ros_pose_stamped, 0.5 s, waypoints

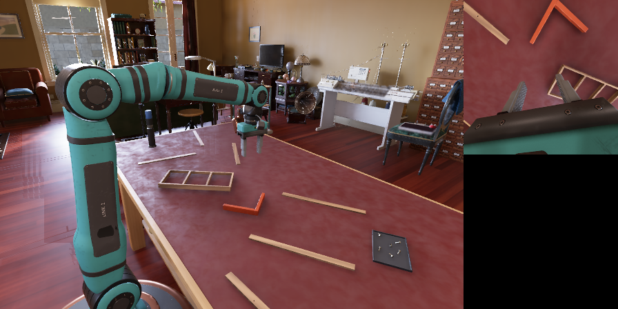R 594 -258 176, 1 1 -100, -79 61 0, 60. Base. Camera -353 -579 578, 85 36 -38, 39 -92 0
pose: {position: {x: 0.5942, y: -0.2579, z: 0.1764}, orientation: {x: -0.440, y: 0.898, z: 0.002, w: 0.005}}
gripper: {position: 0.0597}
base: {forward: 0.0000, left: 0.0000, turn_left: 0.000}

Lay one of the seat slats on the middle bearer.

pose: {position: {x: 0.6009, y: -0.3875, z: 0.1298}, orientation: {x: -0.560, y: 0.829, z: 0.001, w: 0.004}}
gripper: {position: 0.0518}
